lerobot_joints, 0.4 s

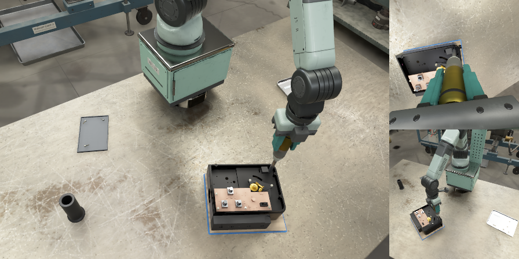R joints -19 36 -25 106 26 44 11, 473 -11 216, 0 6 -100, 52 85 5, 34. Camera 662 -489 829, -46 40 -80, 57 82 8
{"j1.pos": -19.1, "j2.pos": 36.4, "j3.pos": -24.5, "j4.pos": 105.8, "j5.pos": 25.8, "j6.pos": 43.5, "j7.pos": 11.2, "grip.pos": 36}

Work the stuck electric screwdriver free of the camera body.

{"j1.pos": -15.4, "j2.pos": 35.9, "j3.pos": -21.2, "j4.pos": 108.5, "j5.pos": 29.6, "j6.pos": 39.5, "j7.pos": 6.1, "grip.pos": 25}
